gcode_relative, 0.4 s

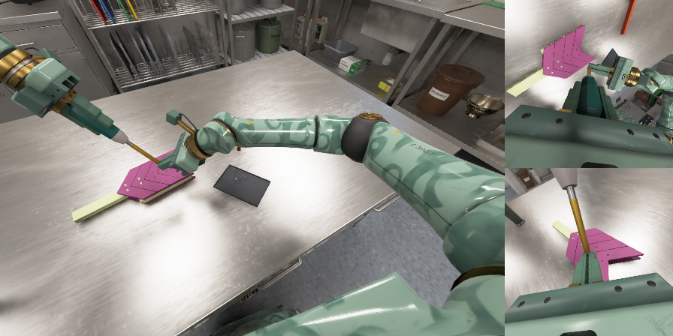R 574 98 93, 28 79 -54, 94 -34 -1, 3. L 604 184 224, -18 -49 -85, -29 -80 52, 30. Base. Head -18 52. Camera 185 -24 499, 58 -19 -79, -32 -95 0

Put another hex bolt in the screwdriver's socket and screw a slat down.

T1 G91 G1 X-1.1 Y-2.2 Z-2.1 A0.0 B0.0 C0.0 S17.5
T2 G91 G1 X0.0 Y0.0 Z0.0 A0.0 B0.0 C0.0 S0.4
